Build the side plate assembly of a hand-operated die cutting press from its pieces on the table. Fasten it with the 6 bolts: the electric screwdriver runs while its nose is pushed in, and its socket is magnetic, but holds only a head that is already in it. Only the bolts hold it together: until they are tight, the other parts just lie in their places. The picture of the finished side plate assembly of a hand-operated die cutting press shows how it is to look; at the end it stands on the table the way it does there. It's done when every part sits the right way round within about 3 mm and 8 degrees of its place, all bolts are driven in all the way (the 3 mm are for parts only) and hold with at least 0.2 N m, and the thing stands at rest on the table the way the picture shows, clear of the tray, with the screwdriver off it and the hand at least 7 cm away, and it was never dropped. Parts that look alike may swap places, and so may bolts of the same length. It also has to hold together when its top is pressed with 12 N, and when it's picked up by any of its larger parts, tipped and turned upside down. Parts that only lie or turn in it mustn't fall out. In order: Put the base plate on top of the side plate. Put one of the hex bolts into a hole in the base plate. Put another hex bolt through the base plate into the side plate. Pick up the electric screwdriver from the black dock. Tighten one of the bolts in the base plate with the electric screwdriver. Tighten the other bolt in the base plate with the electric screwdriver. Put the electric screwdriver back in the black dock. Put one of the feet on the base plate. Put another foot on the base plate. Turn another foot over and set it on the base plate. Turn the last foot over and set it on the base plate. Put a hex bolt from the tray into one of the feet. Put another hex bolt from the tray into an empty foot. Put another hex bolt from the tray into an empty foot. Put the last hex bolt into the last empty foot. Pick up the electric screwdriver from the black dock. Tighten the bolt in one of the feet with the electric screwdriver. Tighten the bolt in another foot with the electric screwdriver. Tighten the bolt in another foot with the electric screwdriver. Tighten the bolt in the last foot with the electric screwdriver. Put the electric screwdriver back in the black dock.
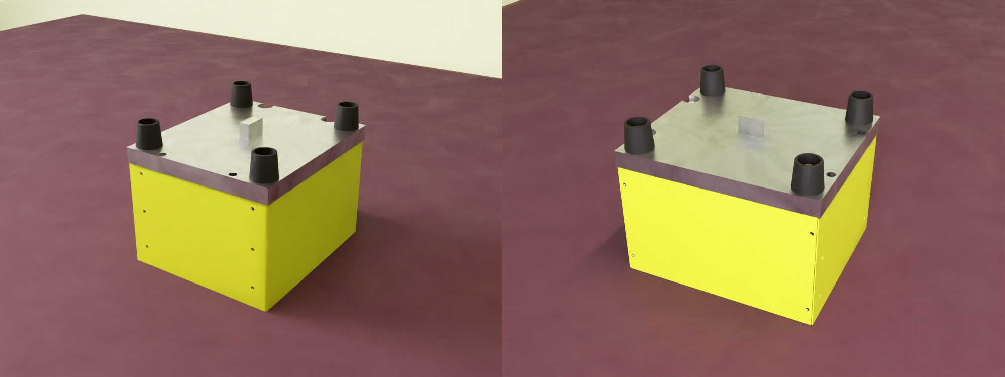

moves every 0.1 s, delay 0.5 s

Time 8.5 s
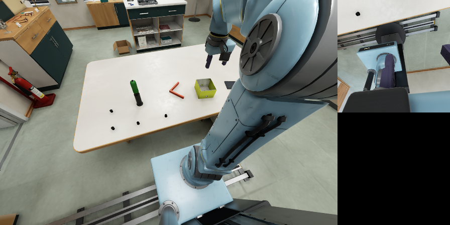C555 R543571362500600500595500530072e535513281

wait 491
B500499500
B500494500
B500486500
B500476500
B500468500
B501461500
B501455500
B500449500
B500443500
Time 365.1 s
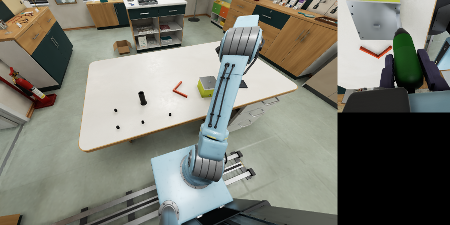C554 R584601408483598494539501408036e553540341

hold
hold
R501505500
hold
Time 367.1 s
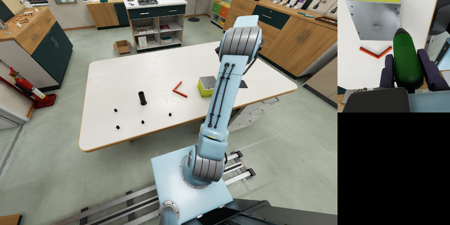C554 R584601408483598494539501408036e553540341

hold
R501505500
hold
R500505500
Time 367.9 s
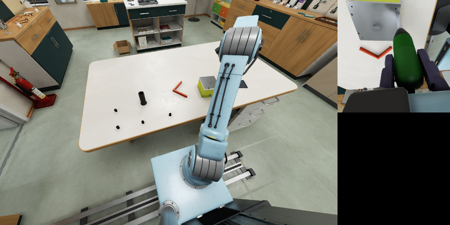C554 R584602408483598494539501408036e553540341

R501505500
hold
hold
hold
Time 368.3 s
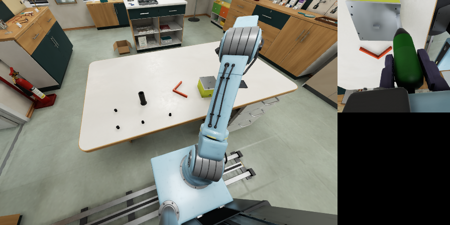C554 R584602408483598494539500408036e553540341

hold
hold
hold
hold
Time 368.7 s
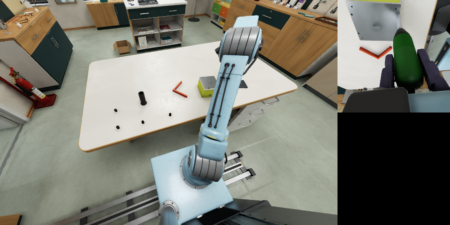C554 R584602408483598494539501408036e553540341

hold
hold
hold
hold
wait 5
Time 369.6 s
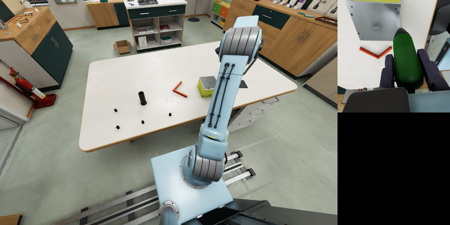C554 R584602408483598494539501408036e553540341

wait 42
R500503500
R500494500
R497485499
R486479497
R472476496
R459484495
R450492494
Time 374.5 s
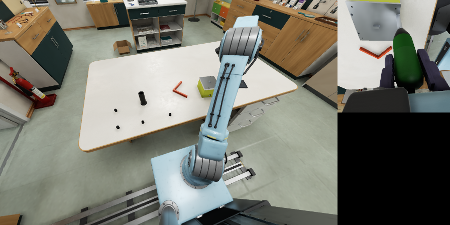C555 R584602408483598494539501408036e553540341

R447495493
R447496493
R445497493
R444498493
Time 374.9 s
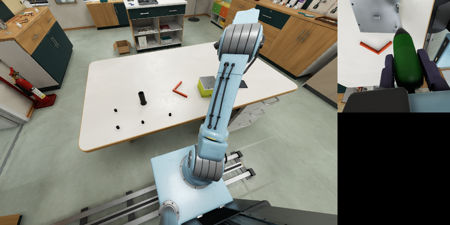C555 R578594407484598494539501408036e550537338

R447498492
R449498492
R447496492
R446494492
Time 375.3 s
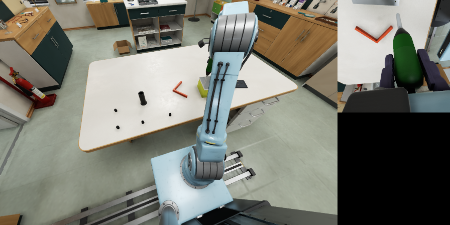C555 R556592404483598494539501408036e538530331

R445495494500500500500
R445496495
R447497496
R449497495
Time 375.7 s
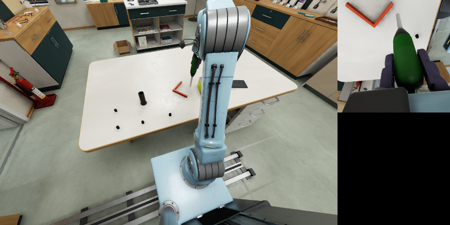C555 R532591401483598494538501408036e529527325

R446498493
R447498492
R446498493
R446498493
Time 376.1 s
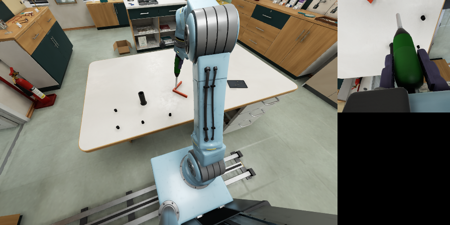C555 R507589398484598494538500408036e521526321

R448498493
R452500494
R457503495
R469507496
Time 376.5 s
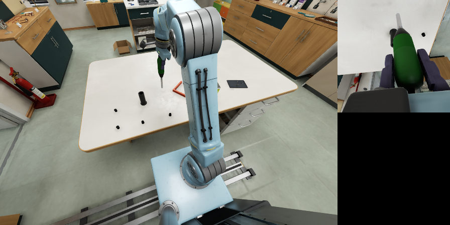C555 R484589395483598494538501408036e513527320

R481511497
R492513498
R498507499
hold
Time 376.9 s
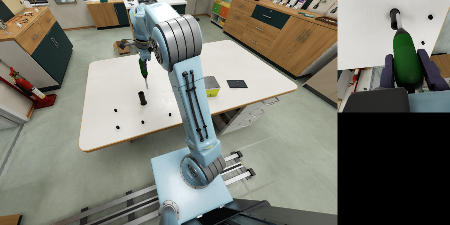C555 R461588392483598493538500408036e503531322

hold
hold
hold
hold
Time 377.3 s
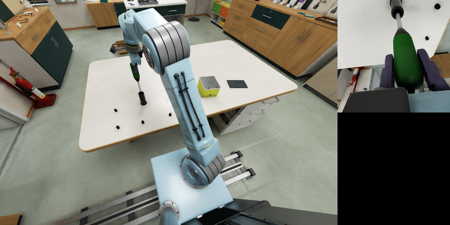C555 R452593391483598494538500408036e498533323

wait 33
R500501500
R500505500
R501510500
R501515500
R500520499
R500527499
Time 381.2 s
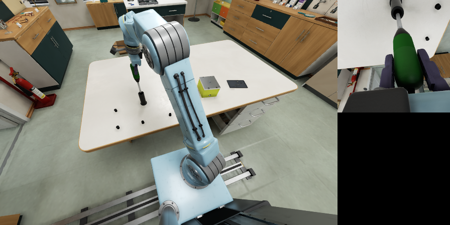C555 R451594391483598494538500408036e498534323

R500529499
R501529500
R501527500
R501523500
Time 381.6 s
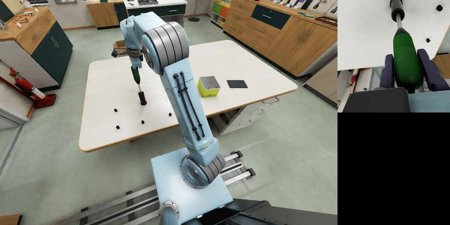C555 R452598391483598494538500408036e497534323

R501517500
R500512500
R500507500
R500504500
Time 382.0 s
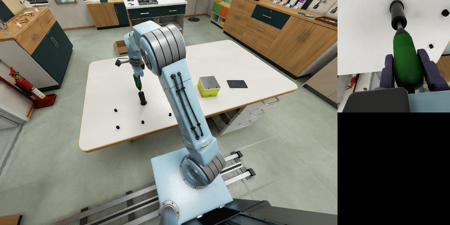C555 R452611391483598494538501408036e496536325

hold
hold
hold
hold
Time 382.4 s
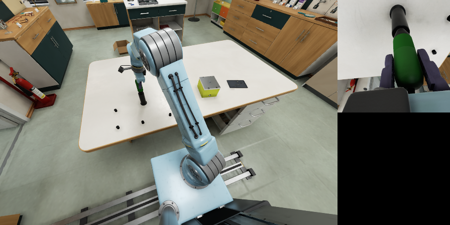C555 R452620391483598494538500408036e494538327

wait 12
R501501500500500499515
R501501500500500499510
hold
hold
R499499500
R499497502
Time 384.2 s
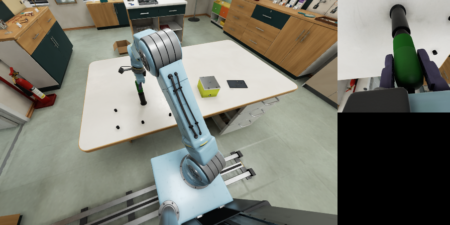C555 R451621391483598493538500408036e494539328

R499492503
R499485502
R500477500
R500470500
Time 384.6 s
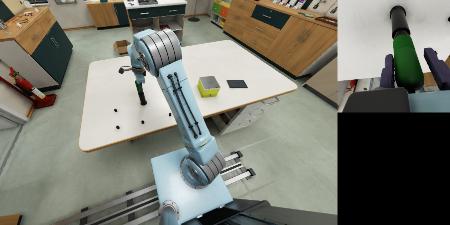C555 R452621391483598493538500408046e494539328

R500467501
R499470501
R500475500
R500482500
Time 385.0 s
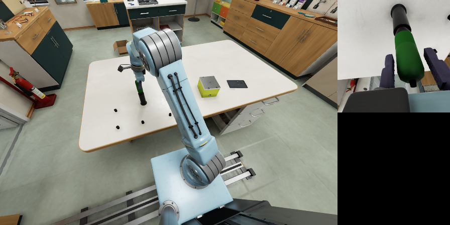C555 R451617392484598493538500408047e494538328

R500490500
hold
hold
hold
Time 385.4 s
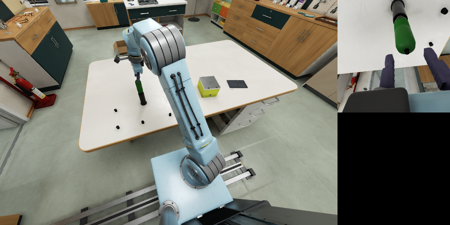C555 R451604392483598493538500408047e496536325

R500500500
hold
hold
hold
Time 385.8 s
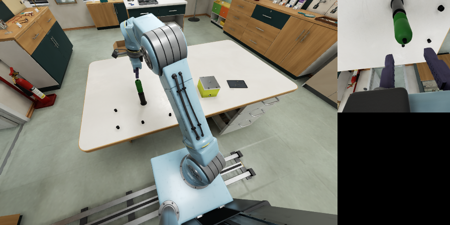C555 R451599392483598493538500408047e497535324

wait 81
R500499500
R502493499
R506488496
R518493489
R531502482501500499484
R539509477501500498500
R542514474501500497500
R544518472501500496500
R544520472501500496500
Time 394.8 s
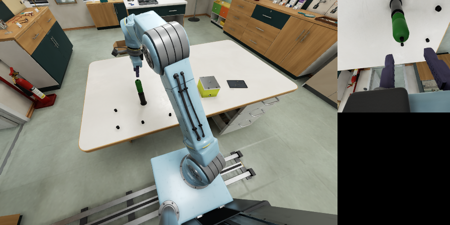C555 R453596391483598493538500408047e498534323

R541524475501500497500
R540529477501500497500
R536535479501500496500
R530541481501500496500
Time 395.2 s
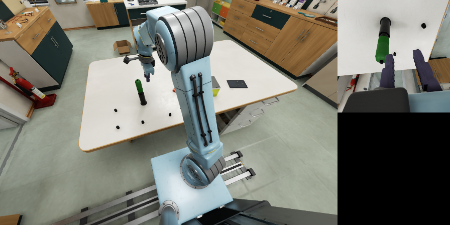C555 R471601380487599495538501408031e507525313

R524547484501500496500
R518548488501500497500
R513549493501500497500
R509547496501500497500
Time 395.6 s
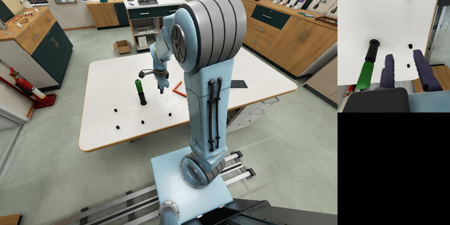C555 R488612370491600498538501408031e515520305

R505541498
R503536498500500498500
R501527500
R500519500
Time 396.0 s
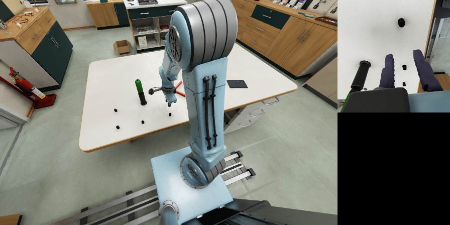C555 R498633363496600499538501408031e514521309

R501510500
hold
hold
hold
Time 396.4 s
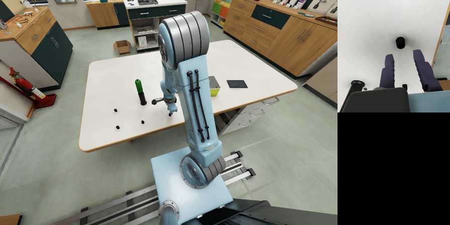C555 R501651362500600500538500408031e508529321

hold
hold
hold
hold
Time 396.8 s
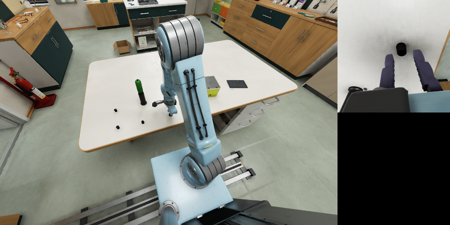C555 R501655363500600500538500408031e506531325

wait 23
R500502500
R500506500
R500509500501501500500
R500510500
R501509500500500500500
R501507500
R501504499
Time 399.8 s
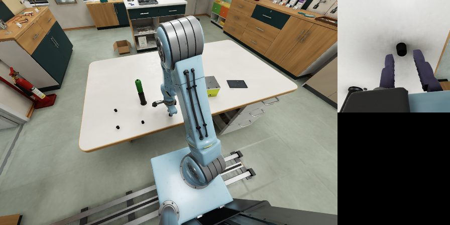C555 R501655363500600500538500408031e506531325

R501502498
R501501498
R501500498
hold
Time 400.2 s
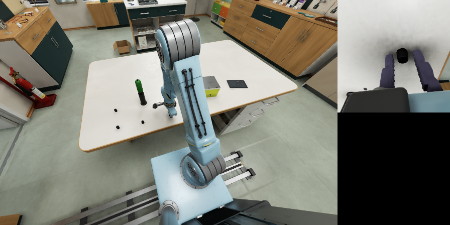C555 R501659363500600501538500407031e505534328

hold
R500500500500500500469
hold
hold
